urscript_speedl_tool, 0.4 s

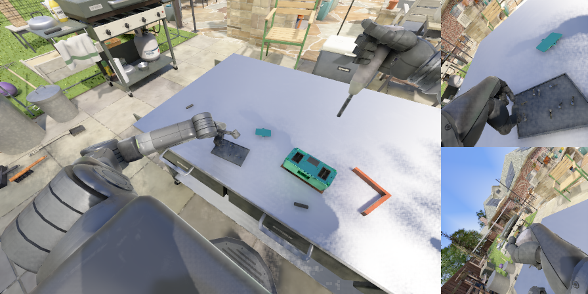R 278 144 398, -97 -9 22, 22 -2 97, 0, tips 36 64 103, 20 35 74, 6 36 75, -9 29 71, -21 28 69. L -21 566 463, -1 100 0, -32 0 -95, 1, tips 17 -35 107, 18 -59 108, 6 -44 74, -10 -40 66, -21 -39 59. Base. Head 36 50. Camera 589, -3 79 61, 100 4 0

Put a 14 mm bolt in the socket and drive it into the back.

speedl(in_tool([0.000, 0.000, 0.000, 0.00, 0.00, 0.00]), a=5) # right
rq_move(255) # right
set_thumb([0.000, 0.000, 0.000]) # right
set_index([0.000, 0.000, 0.000]) # right
set_middle([-0.003, 0.000, 0.000]) # right
set_ring([0.000, 0.000, 0.000]) # right
set_little([0.000, 0.000, 0.000]) # right
speedl(in_tool([0.018, -0.002, 0.018, 0.02, 0.00, -0.02]), a=5) # left
rq_move(252) # left
set_thumb([0.000, 0.000, 0.000]) # left
set_index([0.000, 0.000, 0.000]) # left
set_middle([0.000, 0.000, 0.000]) # left
set_ring([0.000, 0.000, 0.000]) # left
set_little([0.000, 0.000, 0.000]) # left
set_base([0.000, 0.000, 0.000])
set_head([0.00, 0.00])
